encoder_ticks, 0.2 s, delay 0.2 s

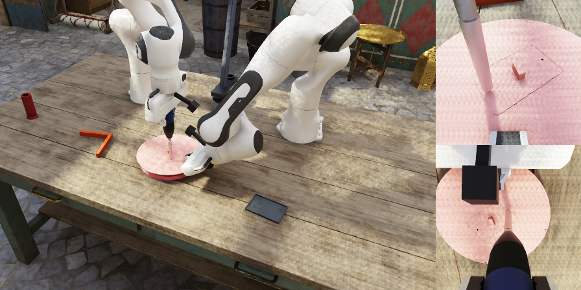R joints 0 11 42 128 -11 44 -41, 464 1 967, 0 0 -100, 100 0 0, 37. L joints -23 39 46 137 95 31 12, 443 58 812, -1 -87 -50, -100 1 0, 0. Camera 1332 540 1603, -74 -31 -59, -40 92 2
2054,2177,2522,3500,1927,2553,1587,37,1790,2491,2576,3607,3124,2399,2183,0

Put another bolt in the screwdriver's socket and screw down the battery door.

2057,2186,2518,3502,1918,2544,1594,1,1792,2494,2574,3605,3124,2397,2182,2
